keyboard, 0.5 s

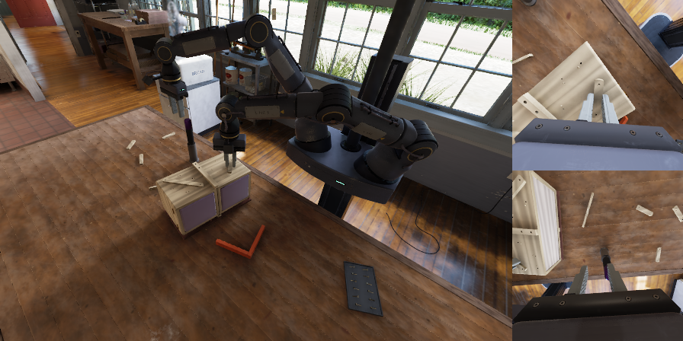R -291 432 840, 1 100 0, -76 0 65, 36. L -71 548 672, 0 100 1, 100 0 -4, 15. Base. Camera 725, 3 65 76, 100 -5 0

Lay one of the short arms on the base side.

L> d1 r1 z15
